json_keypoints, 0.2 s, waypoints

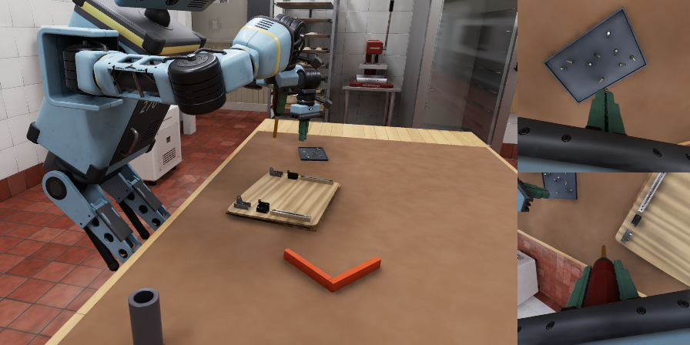R 485 -18 233, -14 39 -91, 46 -79 -41, 31. L 526 296 61, -2 -4 -100, -54 -84 4, 2. Base. Camera 662 -1072 426, -20 92 -35, 98 22 2
{"right": {"points": [501.3, -65.1, 342.0, 473.1, 1.9, 243.2, 496.3, -37.9, 222.5]}, "left": {"points": [528.4, 301.0, 180.5, 519.9, 287.2, 61.1, 531.6, 305.4, 60.2]}, "base": [0.0, 0.0, 0.000]}

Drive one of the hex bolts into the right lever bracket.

{"right": {"points": [500.6, -65.1, 341.6, 479.4, -9.7, 236.8, 488.7, -25.6, 228.4]}, "left": {"points": [513.0, 277.6, 185.9, 509.0, 252.8, 68.1, 521.6, 268.4, 66.1]}, "base": [0.0, -0.1, 0.000]}
